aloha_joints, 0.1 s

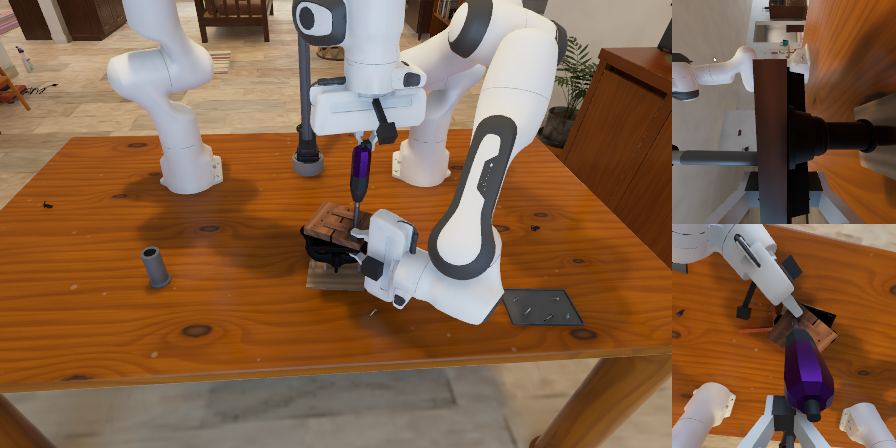R joints 30 14 20 102 -5 65 42, 469 109 329, 0 0 -100, 17 -98 0, 0. L joints -10 50 21 100 52 97 -56, 522 94 133, -64 -77 1, 0 0 -100, 34. Camera 1118 3 669, -78 6 -63, 7 100 1
[-0.171, 0.874, 0.365, 1.750, 0.906, 1.696, -0.973, 0.42, 0.530, 0.240, 0.352, 1.781, -0.088, 1.134, 0.737, 0.00]

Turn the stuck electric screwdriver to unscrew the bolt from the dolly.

[-0.170, 0.869, 0.363, 1.756, 0.900, 1.688, -0.979, 0.00, 0.529, 0.240, 0.351, 1.777, -0.088, 1.135, 0.734, 0.00]
